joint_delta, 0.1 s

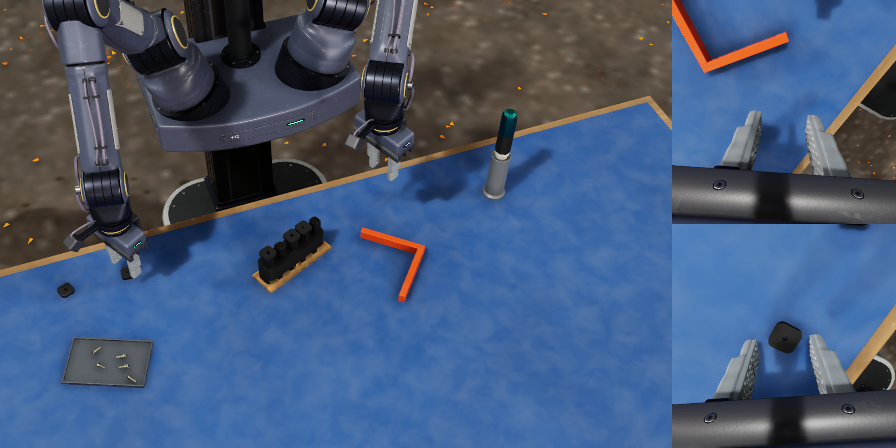R joints 13 32 -13 102 -18 39 49, 431 -373 36, -1 0 -100, -86 -51 1, 44. L joints -10 31 7 95 -28 65 -34, 470 140 162, -2 6 -100, -91 -41 0, 38. Torso joints 456. Base. Camera 1579 -388 1469, -59 23 -77, 35 94 1

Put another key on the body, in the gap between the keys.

R471511455500542488641500 L500499500501499498501500 B500500500
